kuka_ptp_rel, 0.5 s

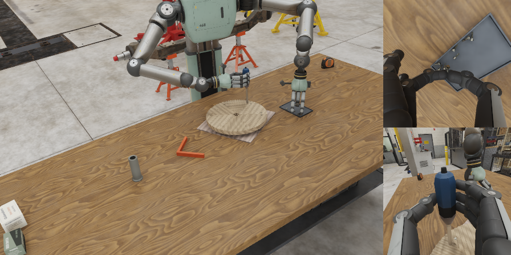R joints 41 46 -71 107 -15 27 137, 460 57 959, 3 100 -3, 100 -3 1, 25, tips 0 -23 145, 23 20 147, 0 19 146, -23 19 146. L joints 84 45 -103 83 -62 -1 98, 604 276 807, 12 -13 -98, -85 49 -17, 0, tips 0 9 128, 23 -78 145, 0 -6 131, -23 -78 145. Torso joints 722. Base. Camera 2112 -591 1801, -83 17 -53, 27 96 -11

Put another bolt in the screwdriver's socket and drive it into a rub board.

R: PTP_REL {A1 -5.62, A2 3.93, A3 6.61, A4 9.53, A5 7.37, A6 -12.67, A7 9.32}
R: GRIP(10.1)
L: PTP_REL {A1 -3.79, A2 8.53, A3 8.52, A4 10.35, A5 5.95, A6 6.19, A7 18.05}
L: GRIP(0.1)
SET_torso({t1 2.0})
